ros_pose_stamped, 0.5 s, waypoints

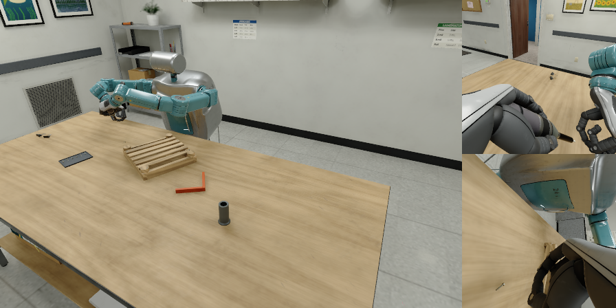R 476 -202 117, 44 34 -83, -66 75 -5, 0, tips 17 40 106, 20 50 107, 7 45 63. L 561 -125 222, -54 -42 -73, -67 73 8, 25, tips 20 -27 123, 23 -68 124, 6 -67 124. Base. Camera 1487 1180 761, -75 -45 -49, -50 87 -2
right_pose: {position: {x: 0.4760, y: -0.2018, z: 0.1168}, orientation: {x: -0.346, y: 0.892, z: 0.081, w: 0.279}}
right_gripper: {position: 0.0000}
right_thumb: {thumb_x: 0.0173, thumb_y: 0.0400, thumb_z: 0.1062}
right_index: {index_x: 0.0201, index_y: 0.0499, index_z: 0.1072}
right_middle: {middle_x: 0.0067, middle_y: 0.0447, middle_z: 0.0628}
left_pose: {position: {x: 0.5612, y: -0.1249, z: 0.2220}, orientation: {x: 0.351, y: -0.860, z: 0.098, w: 0.356}}
left_gripper: {position: 0.0250}
left_thumb: {thumb_x: 0.0200, thumb_y: -0.0272, thumb_z: 0.1234}
left_index: {index_x: 0.0233, index_y: -0.0676, index_z: 0.1244}
left_middle: {middle_x: 0.0058, middle_y: -0.0668, middle_z: 0.1236}
base: {forward: 0.0000, left: 0.0000, turn_left: 0.000}

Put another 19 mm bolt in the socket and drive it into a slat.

right_pose: {position: {x: 0.4709, y: -0.2069, z: 0.1220}, orientation: {x: -0.347, y: 0.892, z: 0.081, w: 0.278}}
right_thumb: {thumb_x: 0.0184, thumb_y: 0.0440, thumb_z: 0.1038}
right_index: {index_x: 0.0202, index_y: 0.0465, index_z: 0.1046}
right_middle: {middle_x: 0.0067, middle_y: 0.0445, middle_z: 0.0630}
left_pose: {position: {x: 0.5630, y: -0.1224, z: 0.2260}, orientation: {x: 0.351, y: -0.861, z: 0.098, w: 0.356}}
left_gripper: {position: 0.0096}
left_thumb: {thumb_x: 0.0209, thumb_y: -0.0582, thumb_z: 0.1104}
left_index: {index_x: 0.0207, index_y: -0.0514, index_z: 0.1194}
left_middle: {middle_x: 0.0056, middle_y: -0.0516, middle_z: 0.1158}
